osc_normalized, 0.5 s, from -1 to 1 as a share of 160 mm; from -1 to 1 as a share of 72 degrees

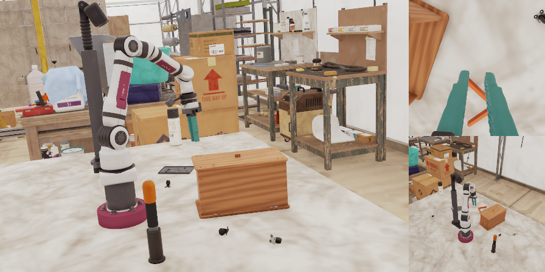R 310 159 209, 5 -12 -99, -20 97 -13, 20. Camera -60 -1504 608, 23 95 -22, 96 -25 -8

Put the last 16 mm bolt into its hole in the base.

[0.008, 0.527, -0.215, 0.006, 0.041, 0.483, 0.37]
